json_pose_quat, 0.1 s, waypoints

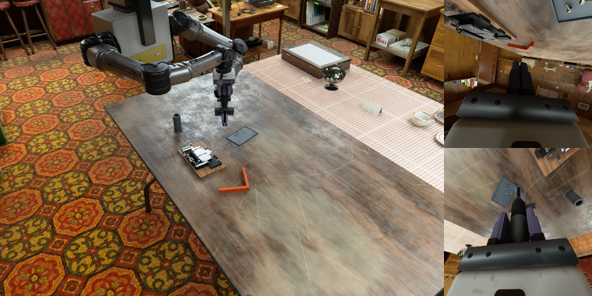R 455 122 307, 0 0 -100, -73 -68 0, 32. L 436 142 118, 58 -59 -57, 71 71 -1, 2. Base. Camera 1413 -909 1083, -54 57 -62, 74 68 -2
{"right": {"position": [0.455, 0.122, 0.307], "rotation": [0.001, -0.918, 0.397, 0.000], "gripper": 0.032}, "left": {"position": [0.436, 0.142, 0.118], "rotation": [0.429, 0.338, 0.818, -0.182], "gripper": 0.002}, "base": [0.000, 0.000, 0.000]}

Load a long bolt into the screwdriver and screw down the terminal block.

{"right": {"position": [0.454, 0.121, 0.310], "rotation": [0.001, -0.879, 0.476, 0.000], "gripper": 0.000}, "left": {"position": [0.436, 0.141, 0.119], "rotation": [0.426, 0.336, 0.819, -0.187], "gripper": 0.000}, "base": [0.000, 0.000, 0.001]}
